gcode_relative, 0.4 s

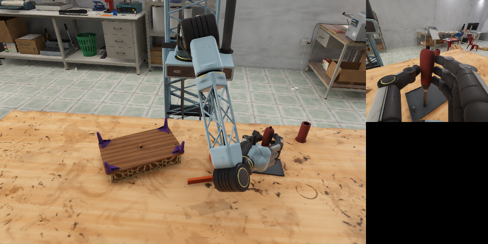R 621 321 138, -83 55 -12, 55 83 -1, 29, tips 0 -28 176, 30 24 178, 0 24 178, -30 22 178. Camera 1359 60 702, -83 -6 -56, -8 100 2

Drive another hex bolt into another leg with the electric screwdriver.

G91 G1 X0.1 Y0.2 Z4.3 A0.0 B0.0 C0.0 S13.7
